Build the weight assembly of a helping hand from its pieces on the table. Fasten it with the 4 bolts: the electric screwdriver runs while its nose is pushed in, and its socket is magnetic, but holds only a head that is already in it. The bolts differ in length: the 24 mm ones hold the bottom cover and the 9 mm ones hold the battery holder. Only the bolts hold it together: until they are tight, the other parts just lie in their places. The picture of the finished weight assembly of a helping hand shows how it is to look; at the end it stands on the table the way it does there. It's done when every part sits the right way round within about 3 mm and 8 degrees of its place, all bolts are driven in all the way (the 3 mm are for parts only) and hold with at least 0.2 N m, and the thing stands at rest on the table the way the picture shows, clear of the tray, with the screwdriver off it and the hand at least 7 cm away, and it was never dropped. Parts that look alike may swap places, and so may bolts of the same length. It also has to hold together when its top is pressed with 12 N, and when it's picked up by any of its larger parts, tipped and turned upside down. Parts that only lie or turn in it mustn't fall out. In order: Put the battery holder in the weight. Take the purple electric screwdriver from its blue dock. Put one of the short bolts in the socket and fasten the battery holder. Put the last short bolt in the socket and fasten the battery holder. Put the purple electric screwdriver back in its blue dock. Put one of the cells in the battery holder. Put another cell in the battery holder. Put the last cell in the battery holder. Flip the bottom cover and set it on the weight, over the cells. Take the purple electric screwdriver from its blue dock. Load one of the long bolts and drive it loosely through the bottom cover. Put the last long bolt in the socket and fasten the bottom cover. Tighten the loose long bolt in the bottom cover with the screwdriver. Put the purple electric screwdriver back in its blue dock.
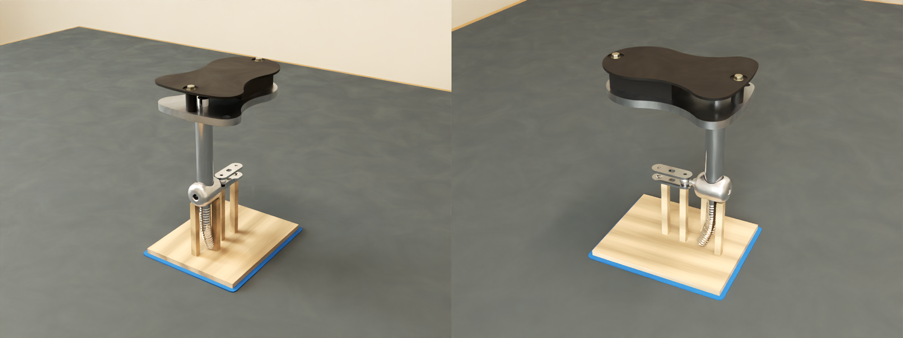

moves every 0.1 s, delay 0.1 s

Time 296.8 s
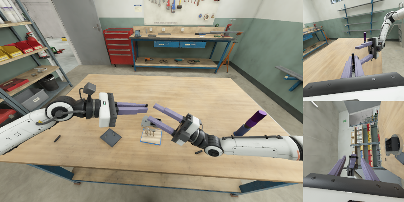C543 R503580319413473542465593486061e623559270 L497578323587537533535500406010e380567255 E496542

R503501499
R500500500
hold
hold
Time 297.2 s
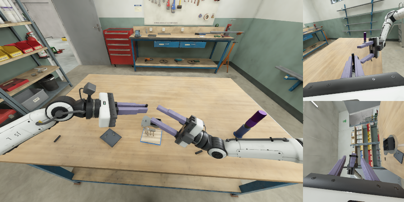C543 R506580318413473541465593486061e625559268 L497578323587537533535500406010e380567255 E496542

hold
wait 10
R502500500e500496502 L500501500500500501500
R506499501 L502504501500501504500
R513498501 L505507502500502509500
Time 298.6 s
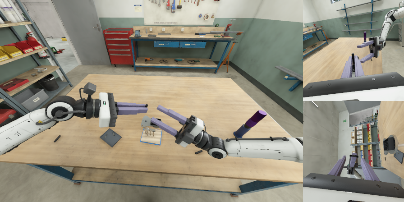C543 R506580318413473541465593486061e625558269 L497579323586538533535501406010e380567255 E496542

R524497502 L507513503500504516500
R534496503 L509519504499506522500
R542495503 L511524506499508528500
R547495503 L511526507499509532500
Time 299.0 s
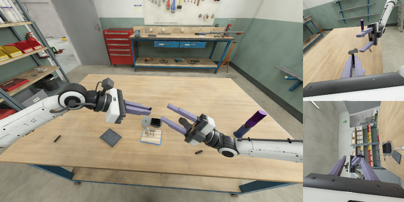C543 R518579319413473541465593486061e630554263 L501586325575560526527509404010e386564266 E496542

R549495503 L511526507497511534500
R548494503e511484476 L510526506496512534500
R542494503 L509525506495513533500
R533496502 L508522505494513531500
